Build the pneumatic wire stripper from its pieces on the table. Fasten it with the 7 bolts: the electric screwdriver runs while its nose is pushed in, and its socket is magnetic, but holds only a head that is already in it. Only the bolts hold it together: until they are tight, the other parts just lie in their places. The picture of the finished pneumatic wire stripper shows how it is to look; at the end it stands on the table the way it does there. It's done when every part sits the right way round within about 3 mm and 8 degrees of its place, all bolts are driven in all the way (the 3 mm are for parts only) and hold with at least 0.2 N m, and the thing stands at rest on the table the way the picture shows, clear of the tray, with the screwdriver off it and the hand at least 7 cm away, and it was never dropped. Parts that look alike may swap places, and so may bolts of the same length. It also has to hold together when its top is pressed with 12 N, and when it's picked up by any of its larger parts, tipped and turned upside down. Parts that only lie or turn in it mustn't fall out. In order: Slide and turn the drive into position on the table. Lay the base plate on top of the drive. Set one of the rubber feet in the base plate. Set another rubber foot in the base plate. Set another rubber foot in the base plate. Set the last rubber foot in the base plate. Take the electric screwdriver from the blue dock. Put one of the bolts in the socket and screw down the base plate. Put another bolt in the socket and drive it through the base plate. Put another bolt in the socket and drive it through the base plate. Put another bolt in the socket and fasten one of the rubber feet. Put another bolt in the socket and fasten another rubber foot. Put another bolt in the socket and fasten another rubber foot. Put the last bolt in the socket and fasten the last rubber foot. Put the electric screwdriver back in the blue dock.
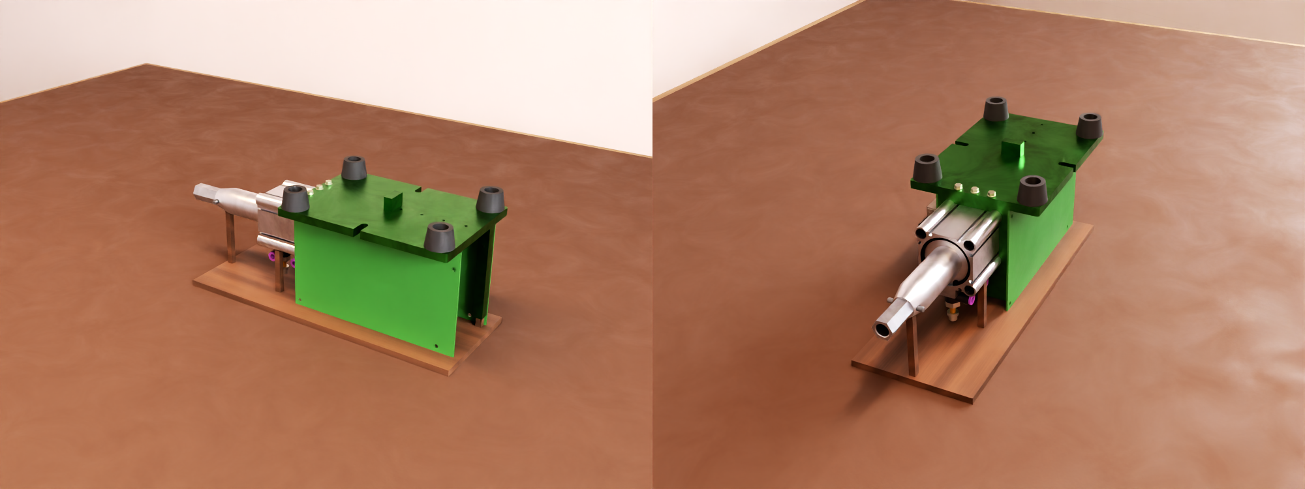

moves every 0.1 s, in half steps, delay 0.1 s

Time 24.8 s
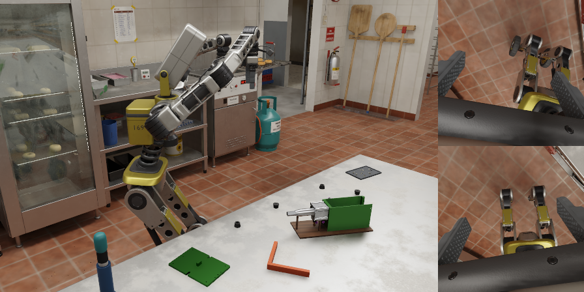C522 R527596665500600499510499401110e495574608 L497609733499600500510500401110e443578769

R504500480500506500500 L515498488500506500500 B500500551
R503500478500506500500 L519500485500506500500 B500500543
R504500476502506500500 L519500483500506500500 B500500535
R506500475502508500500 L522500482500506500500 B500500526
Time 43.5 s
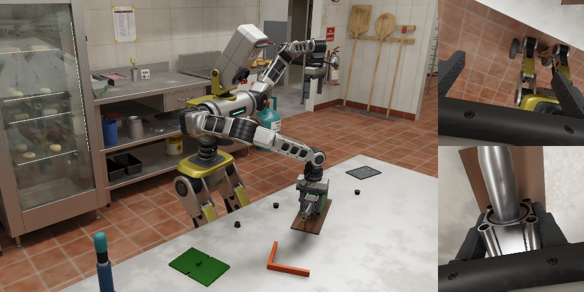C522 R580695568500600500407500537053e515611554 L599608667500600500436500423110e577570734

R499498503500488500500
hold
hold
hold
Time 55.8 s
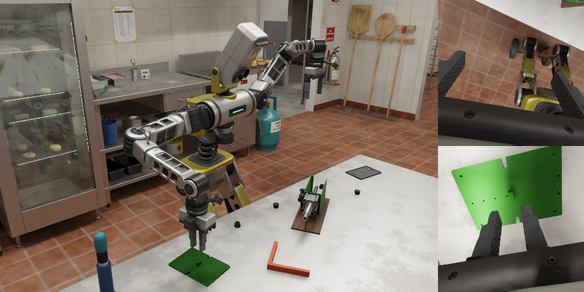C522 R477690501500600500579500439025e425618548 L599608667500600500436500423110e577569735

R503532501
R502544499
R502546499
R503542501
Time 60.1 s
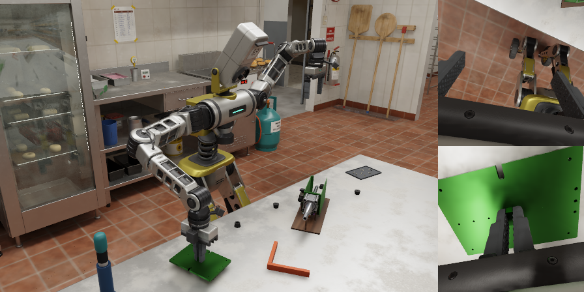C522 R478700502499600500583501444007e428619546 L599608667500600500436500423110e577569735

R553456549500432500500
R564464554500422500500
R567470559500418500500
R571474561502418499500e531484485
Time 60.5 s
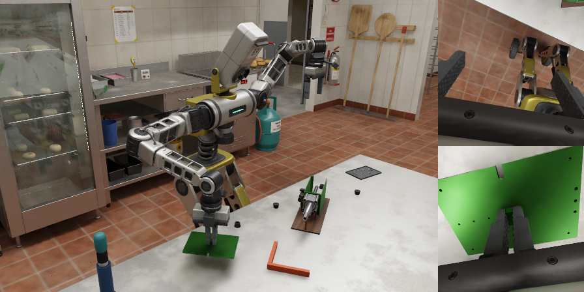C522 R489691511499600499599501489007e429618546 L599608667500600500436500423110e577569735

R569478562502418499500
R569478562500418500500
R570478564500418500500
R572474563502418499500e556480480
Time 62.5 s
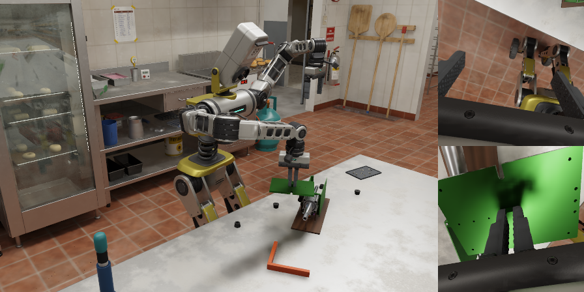C522 R565674579500600500401500514007e502606546 L599608667500600500436500423110e577569735

R570490564502418499500
R570492564499416498500
R569498562499416498500
R566502560500418500500
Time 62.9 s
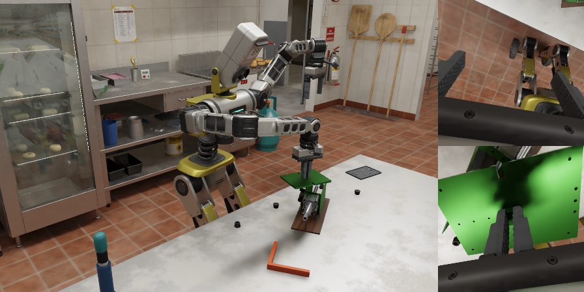C522 R581672592499600500411499454007e518608558 L599608667500600500436500423110e577569735

R555508550500424500500
R544510538501432497500
R529510522501450497500
R515510512500468500500
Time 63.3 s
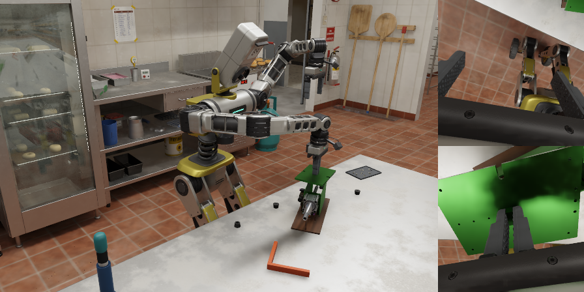C522 R593674604499600500450500413007e529612570 L599608667500600500436500423110e577569735

hold
R501500502500496500500
hold
hold
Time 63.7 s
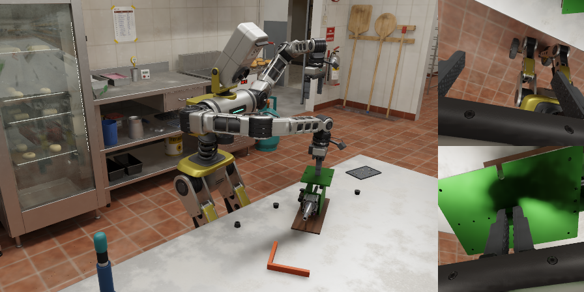C522 R595676605499600500463500407007e531614573 L599608667500600500436500423110e577569735

hold
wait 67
R498498497
R495500489
R491502479
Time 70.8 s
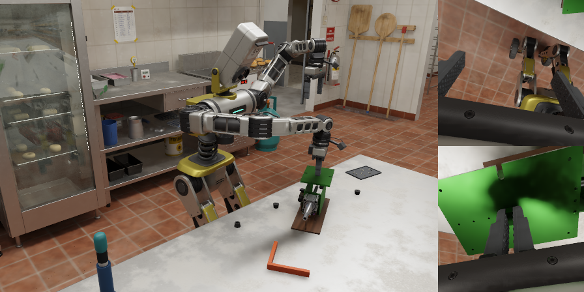C522 R595676605499600500463500407007e531614573 L599608667500600500436500423110e577569735

R489506472500502500500
R488506467
R487506470
R490504473
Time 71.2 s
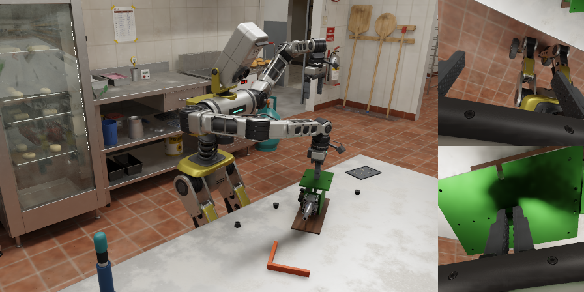C522 R592677598499600501462500407007e528614568 L599608667500600500436500423110e577569735

R492504481
R495504489
R496502493
R498500497
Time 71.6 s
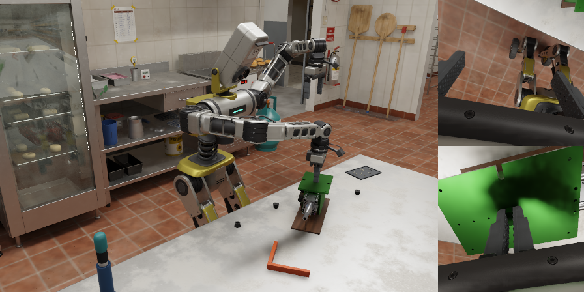C522 R591679595499600501462500407007e526615565 L599608667500600500436500423110e577569735

R500502500
R500502500
R500502500
R500502500
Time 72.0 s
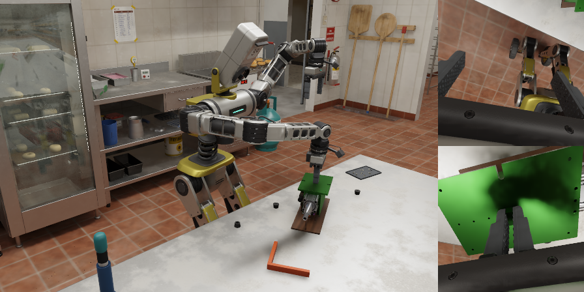C522 R591679595499600500462500407007e526615565 L599608667500600500436500423110e577569735

R500504500
hold
R500504500
hold
R500502500
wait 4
Re500516500
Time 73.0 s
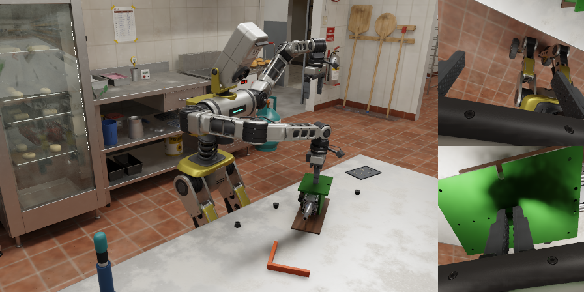C522 R591680595500600500462500407007e526615565 L599608667500600500436500423110e577569735

hold
hold
hold
hold
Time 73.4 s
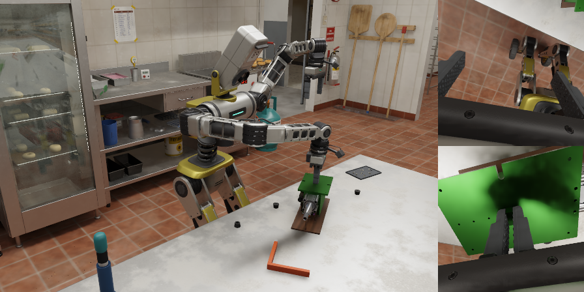C522 R591680595500600500462500407007e526617565 L599608667500600500436500423110e577570734

hold
hold
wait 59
R500504500500502500518
hold
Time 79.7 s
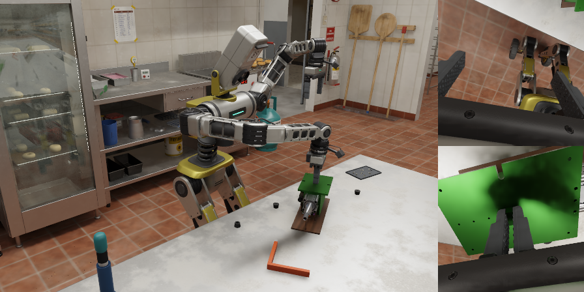C522 R591680595500600500462500407010e526617565 L599608667500600500436500423110e577570734

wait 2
R500500500
R500490500
R501476497
R501466497
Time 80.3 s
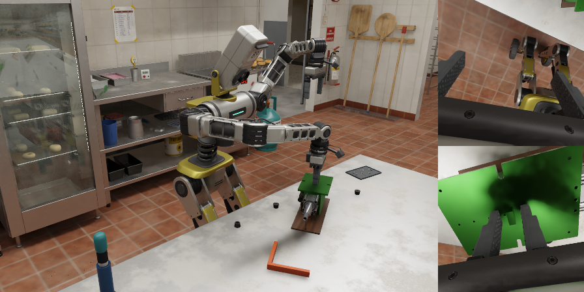C522 R591679595499600500461500408025e526617565 L599608667500600500436500423110e577570734

R499470498
R500482500
hold
hold
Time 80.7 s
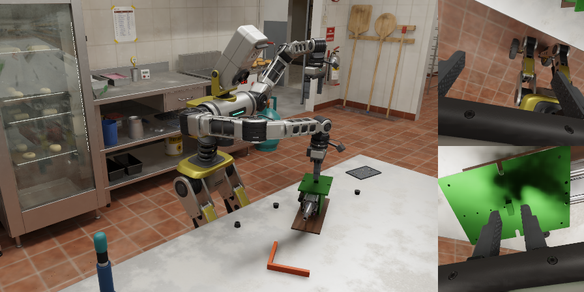C522 R591673594500600500461500408025e525614565 L599608667500600500436500423110e577570734

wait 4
L503502501
L511504502498500497500
L520508506497502495500
L528512510496504493500e502512513
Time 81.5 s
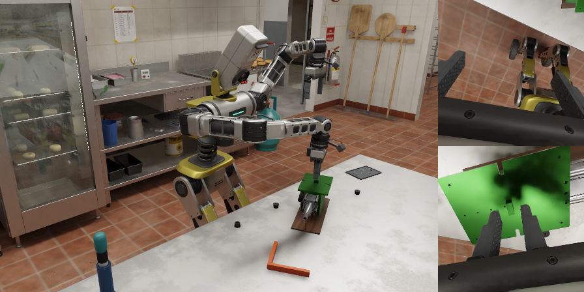C522 R591673594500600500461500408025e525614565 L600609667501600499436500423110e577571734

L537518512495504492500
L545520514492504488500e504522521
L553526515491506487500
L560530518492510484500e505530526
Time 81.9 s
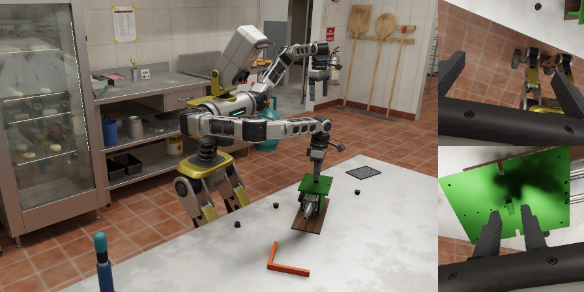C522 R591673594500600500461500408025e525614565 L607612670507600495434501425110e578575738

L566536521492512481500
L569540522494514480500e506540527
L572546522495516477500
L574550521496518476500e509550528
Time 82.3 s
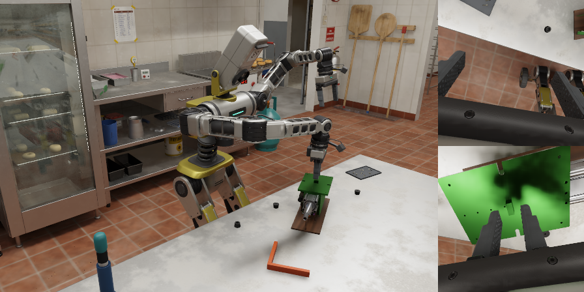C522 R591674594500600500461500408025e525614565 L621620674518598488428505431110e580583744

L573556517499522472500
L571562511500528471500e513560523
L569568503504534469500
L564570492504538466500
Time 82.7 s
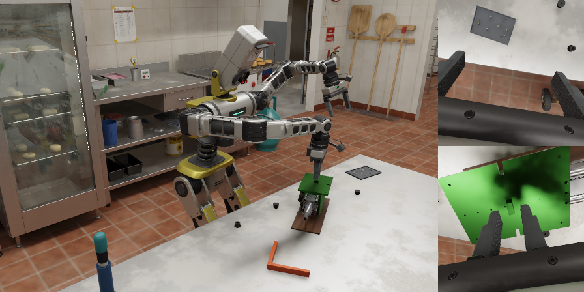C522 R591673594500600500461500408025e525614565 L637632678534592482420519444110e582595749

L557572477506542465500
L547570459508548461500e520576501
L537566443509552456500e520582494
L528556422509556451500e522582486
